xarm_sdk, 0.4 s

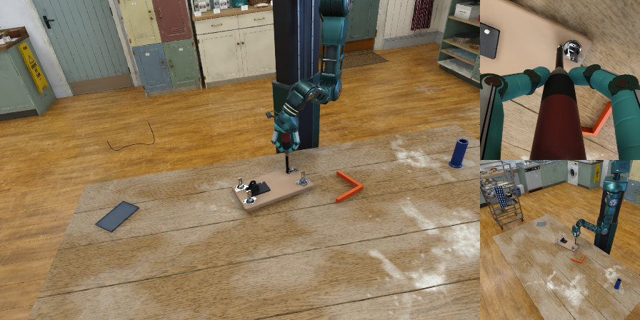R 116 -326 151, -3 -1 -100, 42 91 -2, 24, tips 0 -21 152, 17 10 151, -18 10 152. Base. Camera 897 -1123 870, -67 48 -56, 64 76 -11
arm.set_servo_cartesian([116.1, -326.3, 151.5, -179.1, -1.2, 154.9])
arm.set_gripper_position(137)
arm.move_thumb(0.0, -20.7, 151.6)
arm.move_index(16.7, 9.7, 151.4)
arm.move_middle(-17.7, 10.2, 151.8)
base.move(0.0, 0.0, 0.0)

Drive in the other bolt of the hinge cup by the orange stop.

arm.set_servo_cartesian([115.6, -325.8, 160.9, -178.9, -1.3, 154.8])
arm.set_gripper_position(52)
arm.move_thumb(0.0, 0.6, 140.5)
arm.move_index(-7.9, -7.1, 133.7)
arm.move_middle(9.4, -5.8, 133.7)
